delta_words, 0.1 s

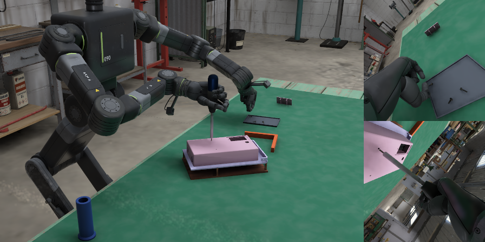R 126 492 1364, 51 12 -85, 84 16 52, 0, tips 16 47 122, 23 58 124, 6 53 124, -10 37 75, -22 36 73. L 302 684 1854, 3 100 8, -38 9 -92, 2, tips 18 -35 106, 18 -60 108, 7 -43 74, -10 -40 66, -21 -39 59. Base. Camera 719, 0 37 93, 100 1 0

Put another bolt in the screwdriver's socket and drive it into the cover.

R left 2 up 1 away 1 tipaway 0 open 1t500506497i500498499m500497499r500504490l501504487 L right 0 open 1t500500500i500500500m500500499r500500500l500500500 B500500500
